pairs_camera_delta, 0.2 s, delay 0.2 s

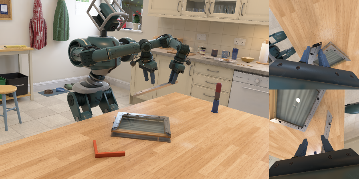R 86 -53 1478, 15 86 49, -59 -32 74, 46. L 231 -51 1615, -28 91 30, 32 38 -87, 28. Base. Camera 614, 7 -96 -28

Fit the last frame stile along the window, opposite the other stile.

R: position x=+12 y=+25 z=+19 rotation rx=+0.5 ry=+2.2 rz=+0.3 | L: position x=-7 y=+3 z=-30 rotation rx=+0.2 ry=-11.8 rz=-5.4 grip=-28 | base forward=+0 left=+0 turn_left=+0.0
